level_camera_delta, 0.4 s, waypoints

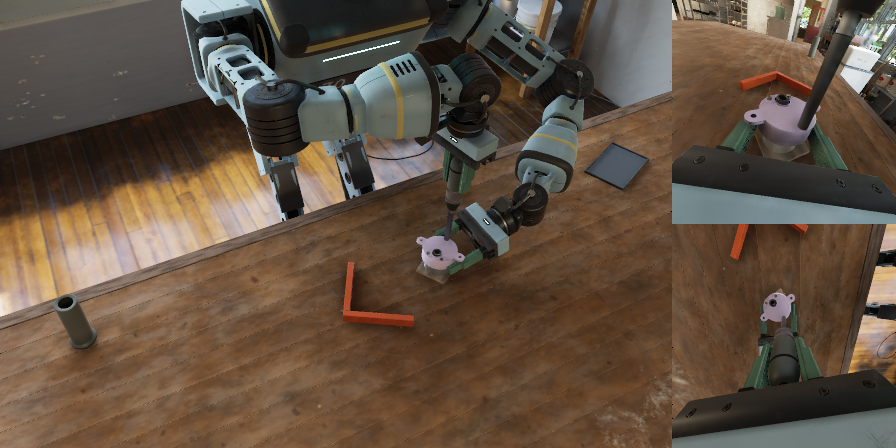R 225 748 841, 3 100 2, -59 0 80, 31. L 220 931 821, -87 26 -43, -44 1 90, 68. Base. Camera 1727, 1 72 70, 100 -1 0

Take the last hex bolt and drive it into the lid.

R500504500501500501470 L500500500500500500493 B500500500
